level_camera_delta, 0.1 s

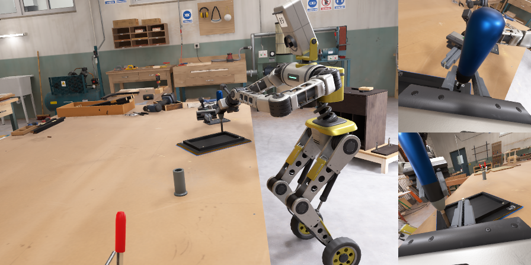R 19 419 1837, 13 0 -99, -99 0 -13, 2. L 83 381 1823, -40 52 75, 88 0 47, 34. Base. Camera 521, -2 26 97, 100 8 0

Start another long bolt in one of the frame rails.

R500500500500500500502 L501494500499500499490 B500500500
